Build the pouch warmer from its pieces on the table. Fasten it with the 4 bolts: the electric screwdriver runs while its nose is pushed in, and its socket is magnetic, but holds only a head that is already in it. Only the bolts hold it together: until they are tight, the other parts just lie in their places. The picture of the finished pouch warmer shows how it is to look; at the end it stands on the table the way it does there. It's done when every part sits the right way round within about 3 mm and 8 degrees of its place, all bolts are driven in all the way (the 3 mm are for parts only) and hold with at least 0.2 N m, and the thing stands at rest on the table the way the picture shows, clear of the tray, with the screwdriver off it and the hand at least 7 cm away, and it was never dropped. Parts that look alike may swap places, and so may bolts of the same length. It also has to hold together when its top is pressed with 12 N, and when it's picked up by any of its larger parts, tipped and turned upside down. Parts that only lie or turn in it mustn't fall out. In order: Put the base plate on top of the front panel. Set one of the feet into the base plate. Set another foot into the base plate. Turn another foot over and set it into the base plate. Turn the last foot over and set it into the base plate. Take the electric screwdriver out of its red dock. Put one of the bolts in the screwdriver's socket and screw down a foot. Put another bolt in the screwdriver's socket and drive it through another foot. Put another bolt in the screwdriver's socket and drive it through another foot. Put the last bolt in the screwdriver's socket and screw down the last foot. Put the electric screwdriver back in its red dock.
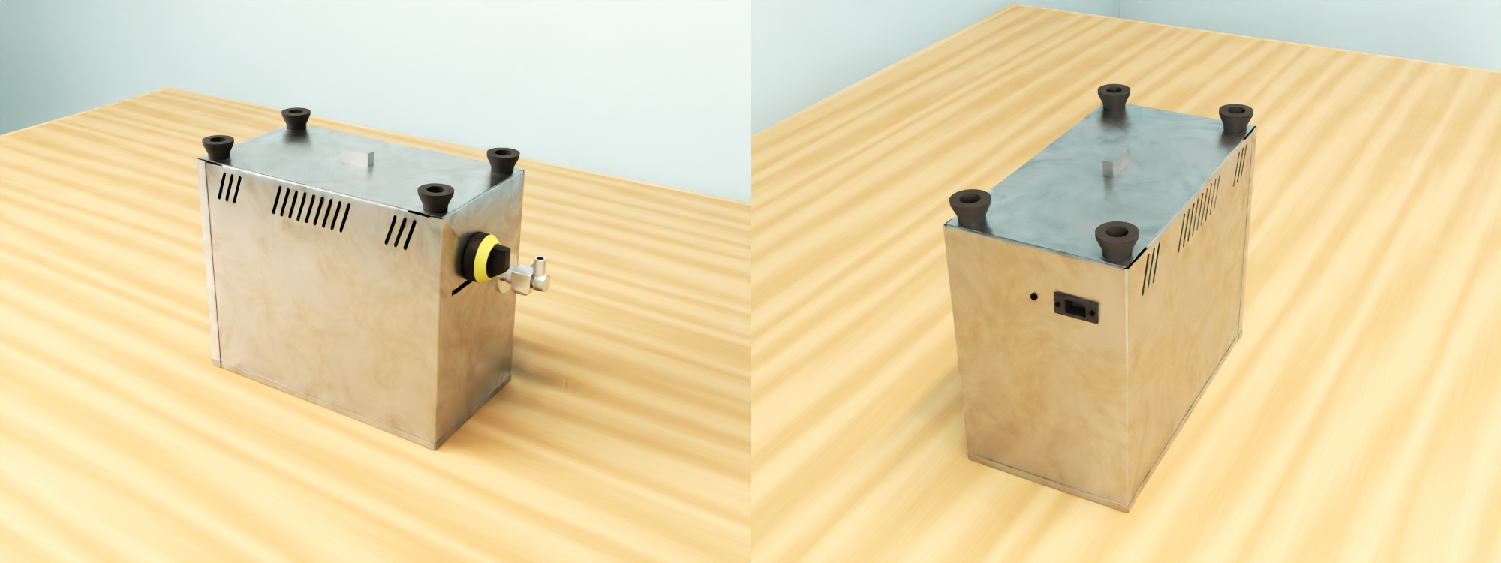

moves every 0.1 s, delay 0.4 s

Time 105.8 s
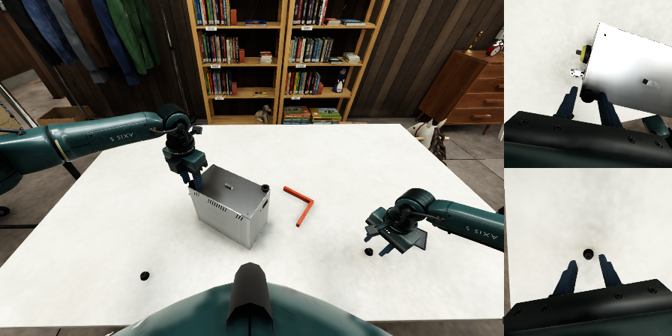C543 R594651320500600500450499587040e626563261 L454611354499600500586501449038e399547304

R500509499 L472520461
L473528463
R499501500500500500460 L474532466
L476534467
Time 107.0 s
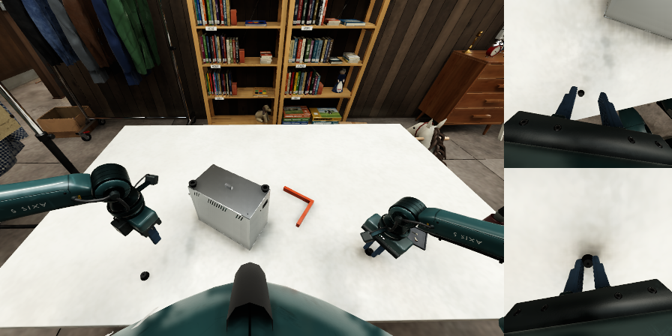C543 R594658320500600500450499587018e624566262 L427631316499600500586501450040e371551271

L497518495
hold
hold
hold
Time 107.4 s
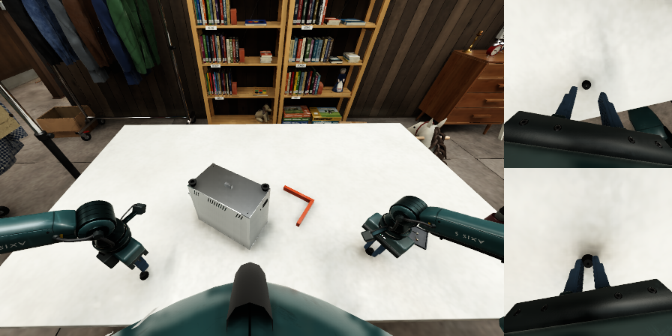C543 R594657320500600500450499587018e625565262 L419645306498600500586501450040e369553266

L500500500
hold
hold
hold
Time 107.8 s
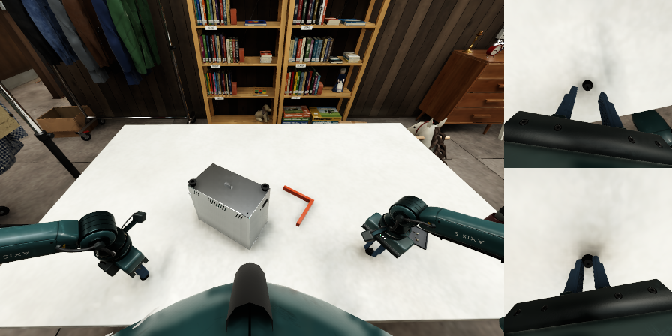C543 R594657320500600500450500587018e624565262 L419648305498600500586501450040e369554266

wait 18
R498491500500500501500 L507494502500501495500
R495480500500500502500 L517486506501502489500
R485470501500499507500 L529476509502503481500
R472466501501498513500 L537468510502504475500
R464467501501497517500 L543462511502505471500
R460470501501497519500 L544460511502505470500
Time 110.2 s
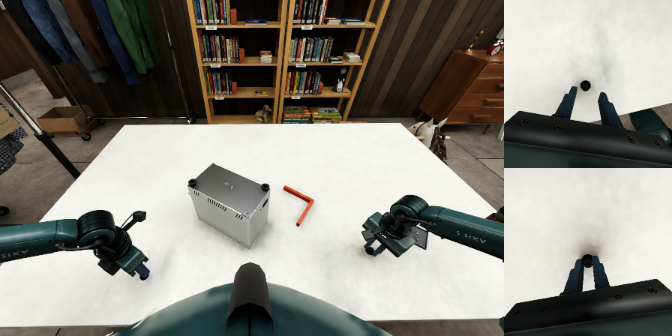C543 R593653320498600500450499587018e625564261 L422645306506600500586495449040e369553265

R459473501501497519500 L545460512503504470500
R459474501501497519500 L544459513503504470500
R459474500501497520500 L544458513503504470500
R459474500501497520500 L543457513504504469500
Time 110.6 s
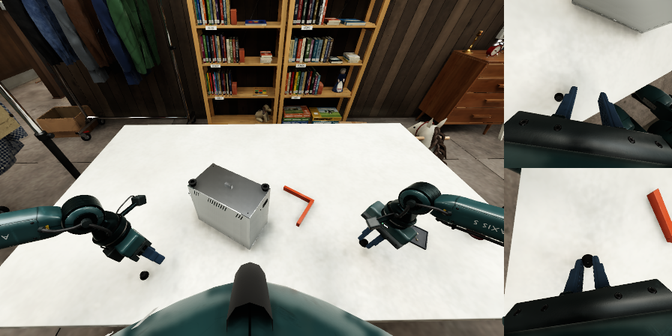C543 R580640321477597502449486585018e627560259 L439631310543590501574465443040e367550261

R460474500501497520500 L543456512504503469500
R460474501501497519500 L542456512505503470500
R460473501501498519500 L542456512505503470500
R460473501502498519500 L542457512505502470500e512523517
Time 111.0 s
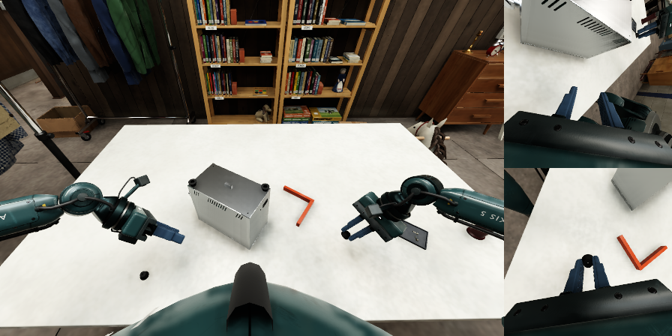C543 R562629321451587502451471582018e627560259 L457614315577564501550441437040e368552263

R460473501502498520500e496507505 L542461510504501473500
R461473500502498520500 L541465508504501476500
R461472501502498519500 L535475505503501483500
R461472500503498519500 L528487503501501491500
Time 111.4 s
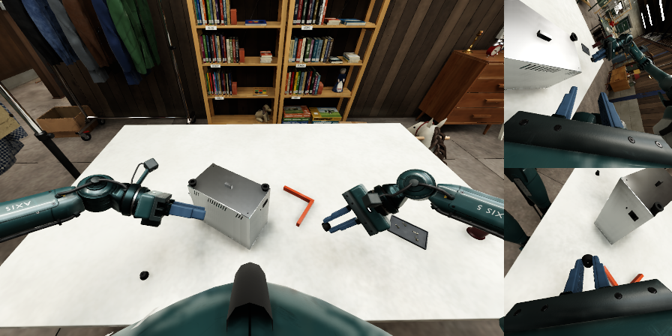C543 R546617322429571502458456580017e626562260 L475596320596526500519430432040e372560269

R461471500503499520500 L517495501500500496500
R462471500503499520500 L507499501
R462471500503499519500 L501500500
R462470500503499519500
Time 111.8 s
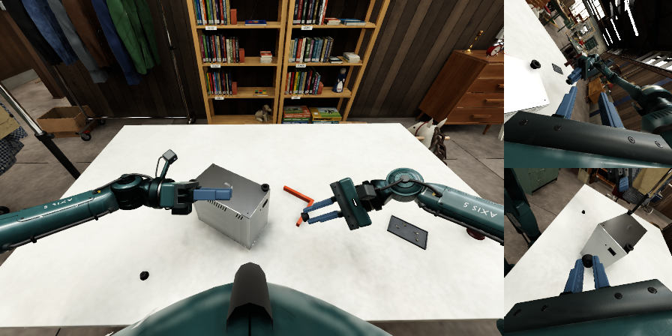C543 R529606322413548502470443577017e623567263 L490585322600502499500430429040e379570276

R464471500502499519500
R466472500502499518500
R470479500502499514500
R474486500502500510500
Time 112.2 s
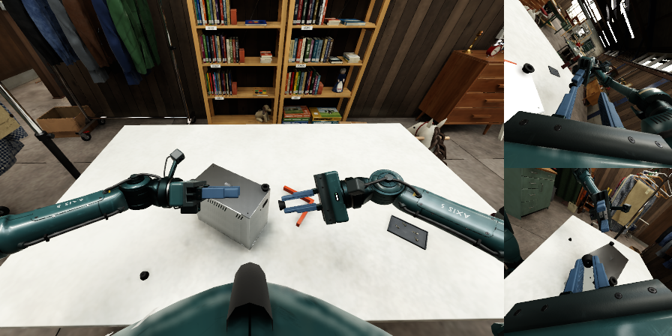C543 R513594323403522502486434573017e618576266 L492585323600500499500430429040e380571276

R483493500501500505500
hold
R499500500500500500500
hold
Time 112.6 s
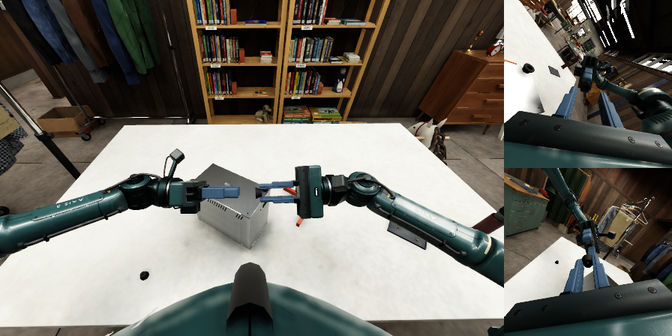C543 R501585323400502501500430571017e610585270 L492585323600500499500430429040e380571276

hold
hold
hold
hold
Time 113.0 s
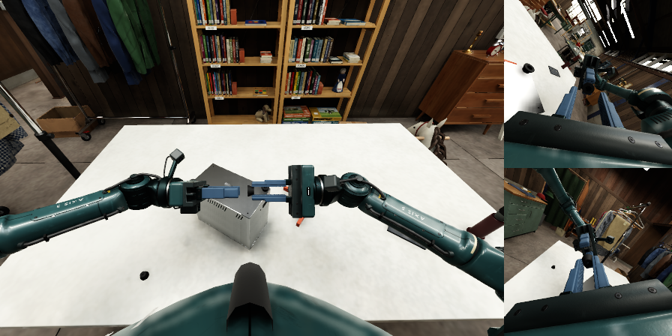C543 R499584323400500501501430571017e608586271 L492585323600500499500430429040e380571276

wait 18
L503500500
L509499501
L514499501
L515500501
L511500500
hold
hold
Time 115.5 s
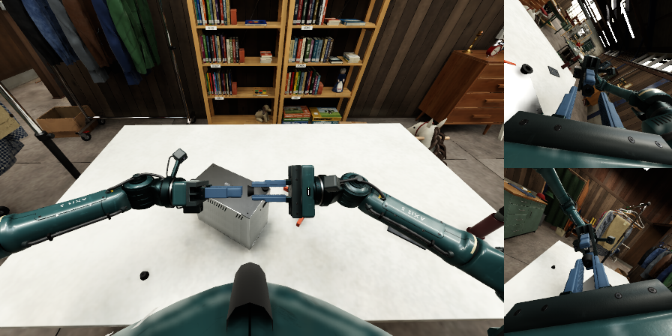C543 R499584323400500501501430571017e608586271 L495585323600500499500430429040e382572278

L500500500501500500460
hold
hold
hold
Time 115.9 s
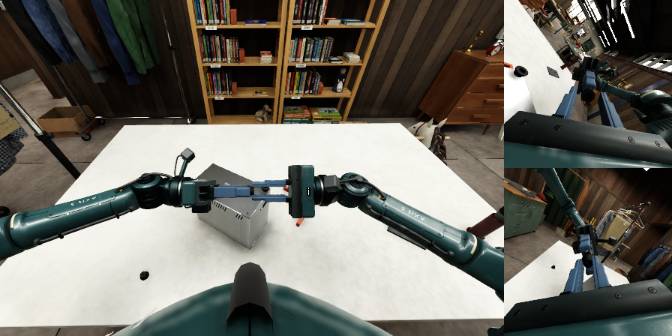C543 R499584323400500501501430571017e608586271 L498585323600500499500430429040e383572280

hold
hold
hold
hold
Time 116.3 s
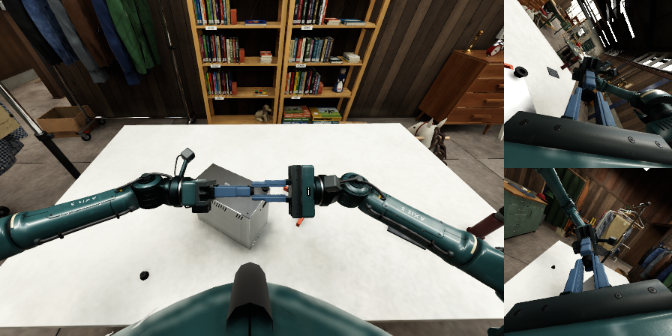C543 R499584323400500501501430571017e608586271 L498585323600500499500430428023e383572280

hold
hold
hold
hold
hold
hold
R500500500500500500523
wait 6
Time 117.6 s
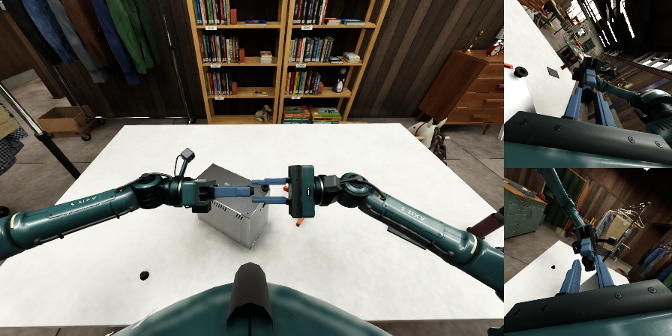C543 R499584323400500501500430571035e608586271 L498585323600500499500430428023e383573280

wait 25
R501500500 L499500500
R510500500 L490501502499500502500
R521500500500500499500 L481502505498500505500
R532502500499500492500 L480505514496499513500
R539504500498501484500 L484509525493497522500
R545505500497502476500 L486510532491496527500
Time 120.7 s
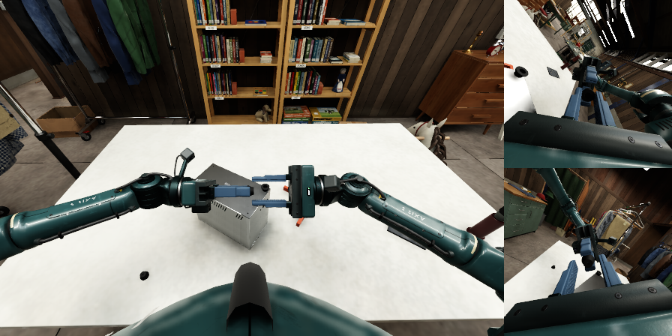C543 R500584323400500501501430571040e609586270 L496585323600501499500430429023e382572279

R548506499496502472500 L485511534490496529500
R550507498495502470500 L485512534490495530500
R551507499495502469500 L484512534491495531500
R551507499496502468500 L483510534492494531500e527451528
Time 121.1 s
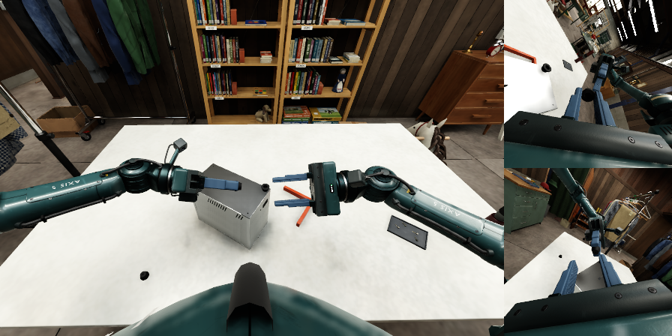C543 R515586323402521502488433573040e620573266 L489588332596528501522427435023e380558284

R552506499497503468500 L482509534492493531500
R553506498497504469500 L482509534493492531500
R554505498497504469500 L482509534494491530500
R554505499497504469500 L482508534495491530500
